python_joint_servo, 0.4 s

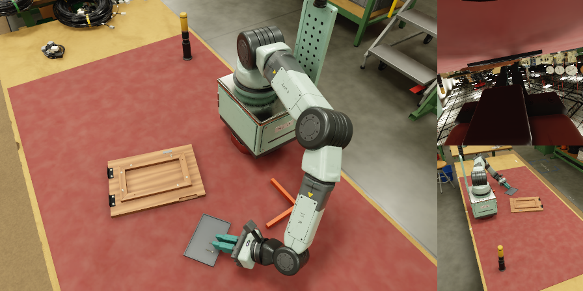R joints -81 85 -28 70 -23 69 -40, 351 306 796, 50 -74 -44, 83 56 0, 13. Camera 552 655 1690, -33 -57 -76, -86 51 -1
arm.servo_j([-1.406, 1.484, -0.487, 1.228, -0.401, 1.208, -0.697])
arm.gripper.move(0.013)

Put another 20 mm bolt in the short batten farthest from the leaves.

arm.servo_j([-1.393, 1.502, -0.487, 1.235, -0.407, 1.180, -0.687])
